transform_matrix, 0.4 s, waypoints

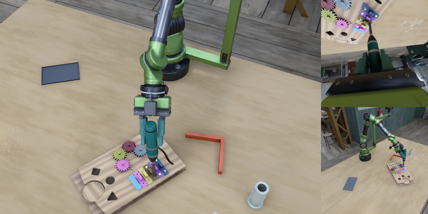R 465 154 193, 60 25 -75, -30 95 8, 36. Camera 936 397 993, -57 -26 -78, -42 91 0
matrix: -0.737 -0.302 0.604 0.465 -0.180 0.950 0.255 0.154 -0.651 0.079 -0.755 0.193; gripper: 0.036

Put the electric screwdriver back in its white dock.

matrix: -0.755 -0.299 0.583 0.470 -0.187 0.951 0.246 0.158 -0.628 0.076 -0.774 0.193; gripper: 0.000
